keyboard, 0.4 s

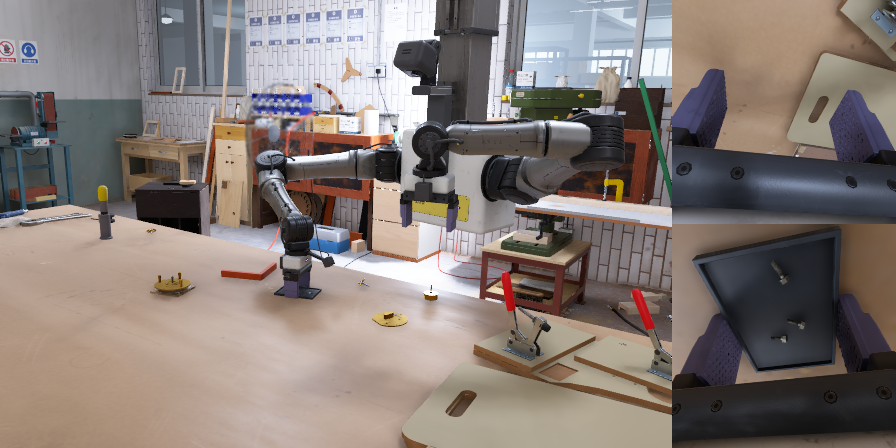R -102 544 1577, 0 100 0, -30 -1 -95, 78. L 199 266 1209, 4 100 7, 89 -1 -45, 86. Base. Camera 557, 0 22 98, 100 -1 0

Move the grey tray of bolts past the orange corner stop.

R> r8 x10
